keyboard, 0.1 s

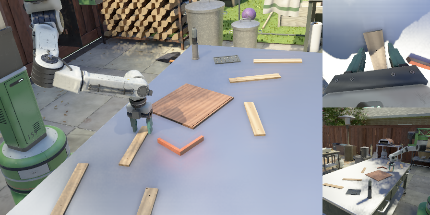R -160 776 1183, 0 100 0, 96 0 -29, 58. Base. Camera 1559, -5 50 87, 99 10 0

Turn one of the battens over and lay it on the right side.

> a4 f1 s14
